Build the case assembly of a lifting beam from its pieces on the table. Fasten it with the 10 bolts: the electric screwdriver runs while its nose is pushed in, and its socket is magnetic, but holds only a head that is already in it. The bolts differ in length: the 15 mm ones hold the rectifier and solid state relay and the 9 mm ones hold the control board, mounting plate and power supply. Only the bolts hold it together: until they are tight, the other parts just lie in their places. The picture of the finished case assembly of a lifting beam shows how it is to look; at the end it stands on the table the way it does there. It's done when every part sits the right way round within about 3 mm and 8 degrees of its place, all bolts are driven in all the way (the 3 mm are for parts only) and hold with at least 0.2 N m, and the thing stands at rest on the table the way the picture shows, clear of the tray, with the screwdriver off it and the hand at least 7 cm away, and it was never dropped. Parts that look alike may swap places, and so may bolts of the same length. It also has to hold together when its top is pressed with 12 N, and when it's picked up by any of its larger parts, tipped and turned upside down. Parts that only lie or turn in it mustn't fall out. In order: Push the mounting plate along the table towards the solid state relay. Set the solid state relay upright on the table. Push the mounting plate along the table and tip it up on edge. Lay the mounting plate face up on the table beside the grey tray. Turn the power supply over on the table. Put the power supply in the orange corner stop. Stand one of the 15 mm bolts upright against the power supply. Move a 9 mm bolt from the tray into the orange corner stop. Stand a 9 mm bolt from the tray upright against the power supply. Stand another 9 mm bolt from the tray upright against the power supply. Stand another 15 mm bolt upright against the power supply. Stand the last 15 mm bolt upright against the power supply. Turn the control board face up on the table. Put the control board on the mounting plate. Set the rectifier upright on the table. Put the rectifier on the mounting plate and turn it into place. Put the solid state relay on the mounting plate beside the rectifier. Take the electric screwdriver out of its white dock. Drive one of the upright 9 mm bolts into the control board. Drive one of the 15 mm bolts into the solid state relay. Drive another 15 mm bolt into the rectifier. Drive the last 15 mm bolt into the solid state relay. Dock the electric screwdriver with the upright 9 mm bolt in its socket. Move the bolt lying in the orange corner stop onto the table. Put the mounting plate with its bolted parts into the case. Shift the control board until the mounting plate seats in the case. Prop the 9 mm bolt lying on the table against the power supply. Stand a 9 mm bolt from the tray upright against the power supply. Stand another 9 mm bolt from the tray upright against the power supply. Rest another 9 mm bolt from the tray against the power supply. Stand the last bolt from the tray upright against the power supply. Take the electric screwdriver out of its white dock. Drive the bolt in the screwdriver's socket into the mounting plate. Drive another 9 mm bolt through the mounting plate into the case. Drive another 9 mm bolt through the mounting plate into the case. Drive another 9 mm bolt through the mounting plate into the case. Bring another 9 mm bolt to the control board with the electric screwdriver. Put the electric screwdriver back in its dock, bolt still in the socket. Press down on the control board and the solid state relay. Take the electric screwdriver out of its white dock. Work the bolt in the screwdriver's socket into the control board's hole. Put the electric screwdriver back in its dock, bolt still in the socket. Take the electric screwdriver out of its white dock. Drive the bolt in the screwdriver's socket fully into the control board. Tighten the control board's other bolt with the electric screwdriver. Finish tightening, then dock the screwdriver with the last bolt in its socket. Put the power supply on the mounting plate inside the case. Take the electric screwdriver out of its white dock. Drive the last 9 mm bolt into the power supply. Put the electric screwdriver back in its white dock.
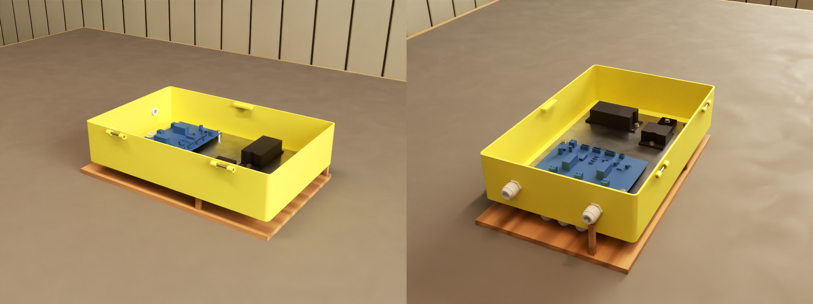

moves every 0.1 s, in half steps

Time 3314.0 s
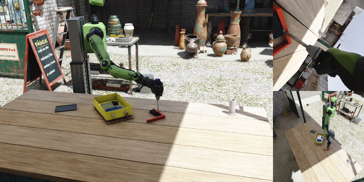C521 R532661656518511402597511519000t536562603i520535571m505534571r491530566e445641744

R501492497
R500488496
R499480498500502500500
R498474501
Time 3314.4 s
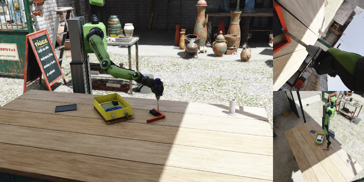C521 R532659655517511402598512519000t536562603i520535571m505534571r491530566e444640744

R497472504500502500500
R497482504
hold
Ri501512486
